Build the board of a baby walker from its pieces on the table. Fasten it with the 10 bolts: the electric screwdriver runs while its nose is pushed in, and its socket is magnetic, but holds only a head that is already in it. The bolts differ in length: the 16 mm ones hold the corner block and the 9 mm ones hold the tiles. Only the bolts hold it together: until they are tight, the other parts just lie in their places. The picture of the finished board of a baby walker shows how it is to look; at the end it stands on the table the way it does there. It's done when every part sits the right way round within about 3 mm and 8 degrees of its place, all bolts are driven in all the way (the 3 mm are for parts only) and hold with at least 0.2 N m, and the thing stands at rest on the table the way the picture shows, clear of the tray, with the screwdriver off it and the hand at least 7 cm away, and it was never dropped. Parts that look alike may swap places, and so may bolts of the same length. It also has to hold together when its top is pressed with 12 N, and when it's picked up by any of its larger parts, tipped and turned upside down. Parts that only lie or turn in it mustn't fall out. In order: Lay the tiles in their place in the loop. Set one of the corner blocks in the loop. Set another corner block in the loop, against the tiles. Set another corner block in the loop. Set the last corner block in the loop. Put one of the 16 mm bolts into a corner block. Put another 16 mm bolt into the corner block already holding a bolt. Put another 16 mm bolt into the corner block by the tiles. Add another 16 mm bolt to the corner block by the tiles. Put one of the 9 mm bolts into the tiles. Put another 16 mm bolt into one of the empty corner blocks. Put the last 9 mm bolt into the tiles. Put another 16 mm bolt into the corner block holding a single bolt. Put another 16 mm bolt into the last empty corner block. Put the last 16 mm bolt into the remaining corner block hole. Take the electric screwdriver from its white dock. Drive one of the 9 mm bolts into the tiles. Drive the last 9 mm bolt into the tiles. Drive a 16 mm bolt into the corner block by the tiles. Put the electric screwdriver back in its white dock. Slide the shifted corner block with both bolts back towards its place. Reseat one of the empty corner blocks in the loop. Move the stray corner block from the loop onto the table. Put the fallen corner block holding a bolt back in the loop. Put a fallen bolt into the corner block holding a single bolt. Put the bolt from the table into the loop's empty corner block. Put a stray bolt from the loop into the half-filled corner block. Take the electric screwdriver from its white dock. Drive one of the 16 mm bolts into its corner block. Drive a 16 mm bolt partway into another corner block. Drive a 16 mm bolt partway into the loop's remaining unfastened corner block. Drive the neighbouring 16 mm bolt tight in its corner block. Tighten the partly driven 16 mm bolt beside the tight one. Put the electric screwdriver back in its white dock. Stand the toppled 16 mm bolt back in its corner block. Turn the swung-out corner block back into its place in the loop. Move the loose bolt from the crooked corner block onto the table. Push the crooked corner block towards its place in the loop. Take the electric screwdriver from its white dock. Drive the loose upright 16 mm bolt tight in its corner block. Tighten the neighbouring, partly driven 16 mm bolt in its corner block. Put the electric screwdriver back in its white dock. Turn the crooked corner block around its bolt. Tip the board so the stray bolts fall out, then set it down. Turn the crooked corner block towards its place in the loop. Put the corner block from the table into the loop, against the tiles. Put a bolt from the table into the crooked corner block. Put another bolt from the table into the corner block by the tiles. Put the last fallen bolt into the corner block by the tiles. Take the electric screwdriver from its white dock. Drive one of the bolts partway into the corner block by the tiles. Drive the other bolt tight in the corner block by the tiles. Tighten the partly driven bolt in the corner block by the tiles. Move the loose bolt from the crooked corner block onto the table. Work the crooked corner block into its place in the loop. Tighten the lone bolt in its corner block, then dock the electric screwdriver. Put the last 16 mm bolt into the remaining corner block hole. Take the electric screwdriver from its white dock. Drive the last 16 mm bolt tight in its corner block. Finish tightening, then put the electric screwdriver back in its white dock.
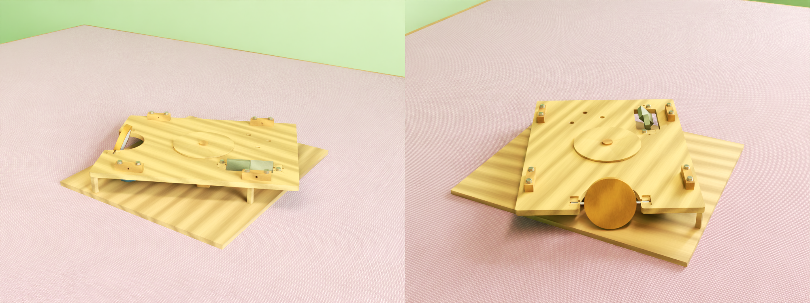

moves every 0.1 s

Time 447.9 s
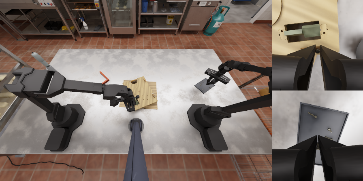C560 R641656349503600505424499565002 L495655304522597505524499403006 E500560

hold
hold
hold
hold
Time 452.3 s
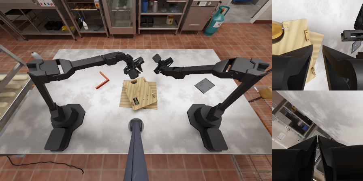C560 R544640390494545589432563463002 L509631360560578517575438521015 E500560

R435486477508480502500 L500478539493480487500
R437488474508480502500 L501481537493482488500
R441488473507481502500 L504485534494484489500
R447489473507483502500 L508491530496487491500
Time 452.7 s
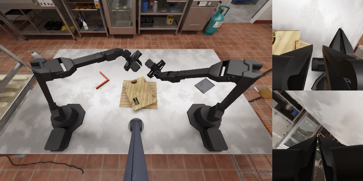C560 R525639382475539588440565454002 L509629371564573523562433542015 E500560

R457489477506486502500 L512496523498491492500
R467489483504489502500 L514498515
R477489489503492502500 L513497508
hold
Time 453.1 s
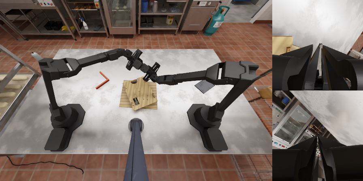C560 R514639375463536586446566449002 L511631376565571526555432548015 E500560

R491491499502498502500
hold
hold
hold
R495490501
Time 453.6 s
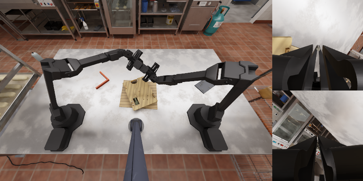C560 R513639374462536585446567448002 L512632377565571526555432549015 E500560

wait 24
L505489502
L506490502
L507491503
L508491503
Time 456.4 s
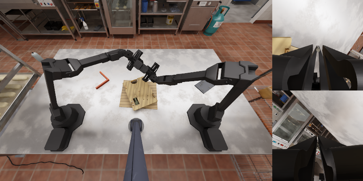C560 R513638374462536585446567448002 L512632377565571526555432549015 E500560

L508490503
L507490503
L506490502
L506490502
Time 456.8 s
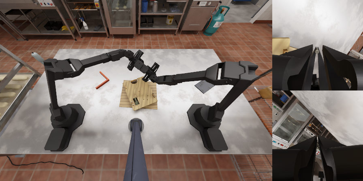C560 R513638374462536585446567448002 L513633377565571526555432549015 E500560

L506490502502500498500
hold
L505489501
L504488500502500498485
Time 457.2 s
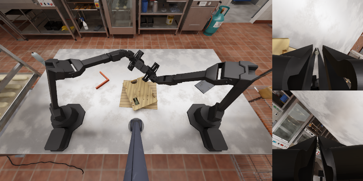C560 R513638374462536585446567448002 L514634378565571526555432549015 E500560

L504488501
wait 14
L504488500
hold
hold
hold
hold
hold
hold
hold
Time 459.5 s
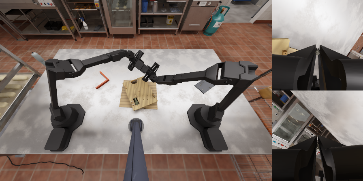C560 R513638374462536585446567448001 L514634378565571526555432549006 E500560

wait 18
R496490500502499502514 L503486500
R498488501502500502510 L502483501502500497500
R499487502 L502481501
R499487502
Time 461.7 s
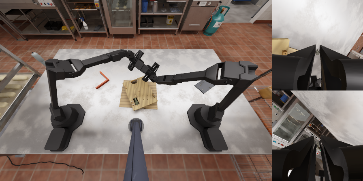C560 R513638374462536585446567448011 L514634378565571526555432549006 E500560

R501485499
R504482493502501503500
R509479489501503506500
R515477488499506510500
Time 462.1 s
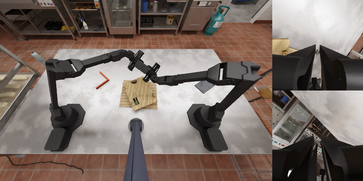C560 R515637372463536586445566449011 L514634378565571526555432549006 E500560

R520478495497510514500
R524481505496514516500
R525483513495516518500 L500478500
R524483519496517519500 L496473497
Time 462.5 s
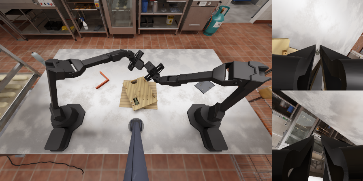C560 R521636373470536588428552454011 L514634378565571526555432549006 E500560

R522483521496517520500 L493471489502502499500
R522483520497517520500 L493472476502506502500
R521483519497517520500 L495477463501509506500
R521482519497517520500 L498486451500513510500
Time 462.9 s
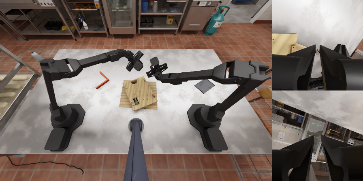C560 R529636379480537591412535466011 L511633371561576522562437547006 E500560

R522483518498517520500 L499493444500515513500
R522483518498517520500 L497496442500516514500
R522483517499517520500 L495497444500515515500
R522483516499517520500 L492498446501515515500
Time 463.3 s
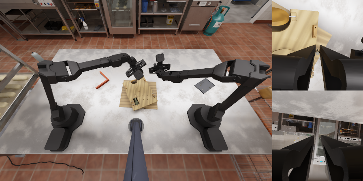C560 R536636383490539591403516482011 L511638353549587510580451536006 E500560

R523483515500517521500 L489498447501514516500
R523483515500518521500 L487498448501514516500
R524483515501518521500 L484497450502514516500
R524484515501518520500 L481496454502514516500
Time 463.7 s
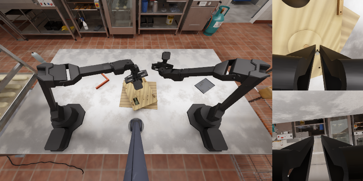C560 R544637387500541591400496502011 L506644337530595503593470523006 E500560

R524485515501518520500 L479495458503513516500
R523486514502517520500 L479496462504512515500
R523486514502518520500 L482501467504511513500
R523487512502518519500 L487510475503508510500
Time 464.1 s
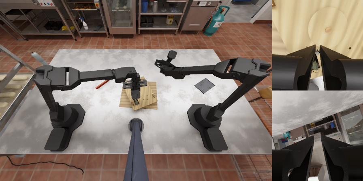C560 R552637391509543590405477521011 L500648324511599502599488510006 E500560

R524488511502518519500 L492515484502505507500
R524489510503518519500 L495515493
R524489510504518519500 L497513498
R525489509504518518500 L500506500
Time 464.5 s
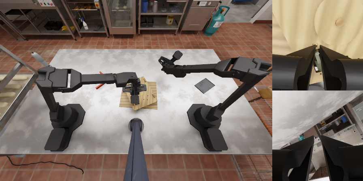C560 R560638393519546587417460539011 L498653321506600502600494506006 E500560

R525489509504518518500
R525489508504518518500
R524489508505519518500
R523488508505519518500
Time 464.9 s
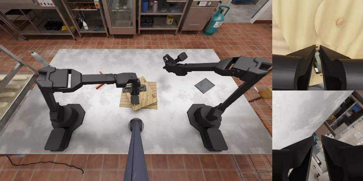C560 R569640395528549583435446554011 L498654321506600502600494507006 E500560

R523488507506519518500
R523489506506519518500
R524489505506519518500
R523489505506519517500
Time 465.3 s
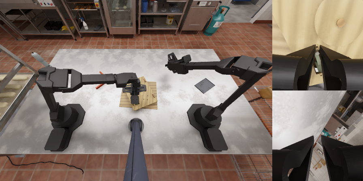C560 R577641395536552578458435563011 L498654321506600502600494507006 E500560

R523489504507519517506
R522488503508519517500
R522489503508520516500
R522489503508520516497
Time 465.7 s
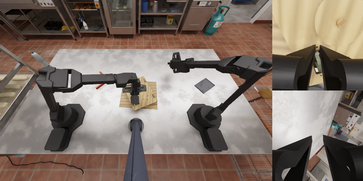C560 R584642395543555572483427566017 L498654321506600502600494507006 E500560

R522489503508520516500
R522490502508520516500
R522490501509520515500
R520490501509520515500
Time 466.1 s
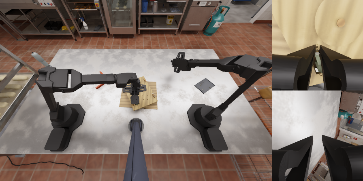C560 R592643395550558565509422562014 L498654321506600502600494507006 E500560

R520490501509520514500
R520491501509520514500
R520491500510520514500
R520492499510520514500
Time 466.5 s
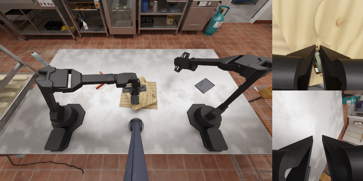C560 R598644394555561557533421552014 L498654321506600502600494507006 E500560

R519492499510520513500
R519492498510521513500
R519492498510521513500
R519492498510521512500
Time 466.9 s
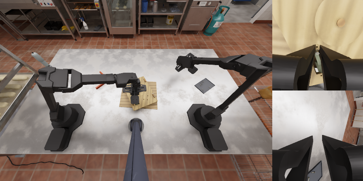C560 R605646392559564549554424536014 L498654321506600502600494507006 E500560

R519492498510521512500
R518492498511521511500
R518492497511521511500
R517492497511521511500
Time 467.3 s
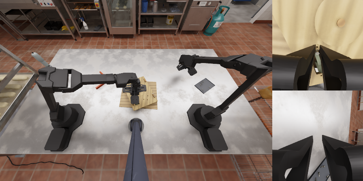C560 R611647389562567540568428515014 L498654321506600502600494507006 E500560

R516492497511521511500
R515491497511522510500
R515491496511522510500
R515492495511522509500
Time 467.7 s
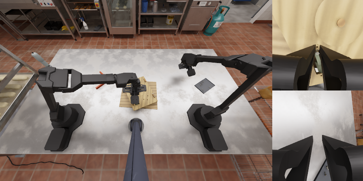C560 R616648387564571531576435491014 L498654321506600502600494507006 E500560

R515493495511522509500
R514493495511522509500
R513492495511522508500
R513492495511522508500
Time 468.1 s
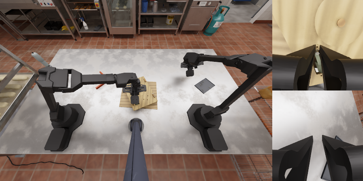C560 R621649384564574522576444467014 L498654321506600502600494507006 E500560

R512492495511522508500
R512493495511522507500
R512493495511522507500
R512492495511523507500
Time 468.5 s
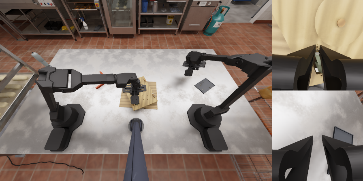C560 R625651381563577513569453444014 L498654321506600502600494507006 E500560

R512493495511523506500
R511492495511523506500
R510493495511523505500
R509493494511523505500
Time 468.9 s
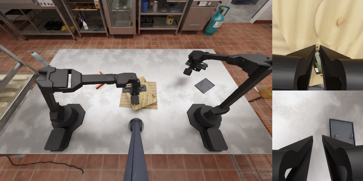C560 R628651377561579504554463425014 L498654321506600502600494507006 E500560

R509493494511523505500
R509494495510522505500
R509493495510523505500
R509492494510523504500
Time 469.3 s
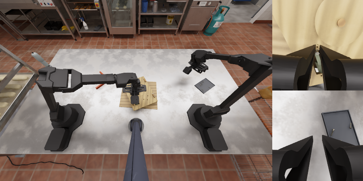C560 R631653374557582495534472410014 L498654321506600502600494507006 E500560

R508492495509520503500
R505491499507513502500
hold
hold
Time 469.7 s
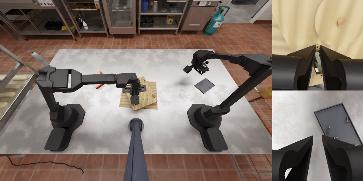C560 R633653372554584491522475405014 L498654321506600502600494507006 E500560

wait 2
R501490504505503501500
R503491501506510501500
R506491498508517502500
R507491495509522502500
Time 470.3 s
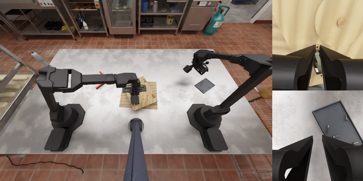C560 R633653371553584488514478403014 L498654321506600502600494506006 E500560

R508492495510523503500
R507492495510524502500
R507491495509524502500
R506491495509524502500
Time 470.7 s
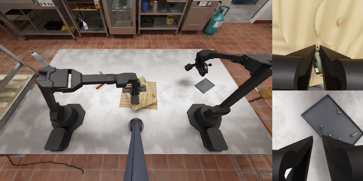C560 R636654368547586481488485402014 L498654321506600502600494506006 E500560

R505491496509523502500
R504492496509524501500
R504491497509524501500
R504491497508524501500
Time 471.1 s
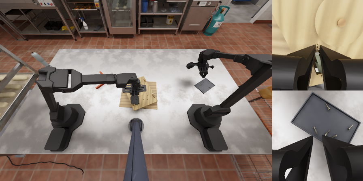C560 R637655365540588475462491408014 L498654321506600502600494506006 E500560

R504491497508524501500
R504491497507524501500
R503490497507524500500
R503490498507524500500
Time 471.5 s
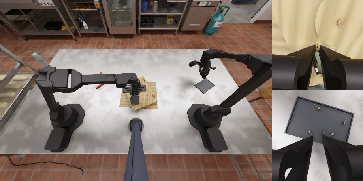C560 R638655362532590469439495421014 L498654321506600502600494506006 E500560

R503490498507523500500
R503491498506523500500
R502490498506522500500
R502490499506522500500
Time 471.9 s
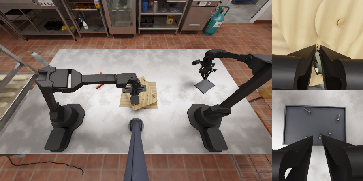C560 R639655360524591465421497439014 L498654321506600502600494506006 E500560

R502490499506522500500
R502490499505521499500
R502489499505521499500
R501489500505520499500
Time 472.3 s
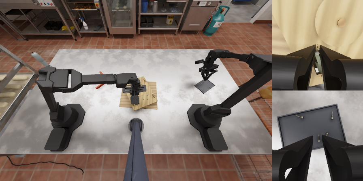C560 R639655358515591462408499460014 L498654321506600502600494506006 E500560

R501489501505520500500
R501489502505519499500
R501491501504519499500
R501497498502518499500
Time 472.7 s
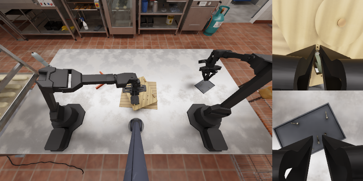C560 R639655356508592461402500481014 L498654321506600502600494506006 E500560

R501504497500517500500
R500512497500515500500
R500518497500512500500
R499519499500508500500
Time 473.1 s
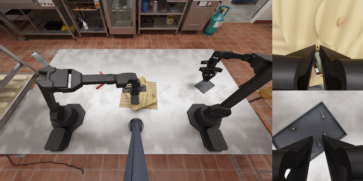C560 R639658355501592460400501498014 L498654321506600502600494506006 E500560

R499516500
R499510500
hold
hold
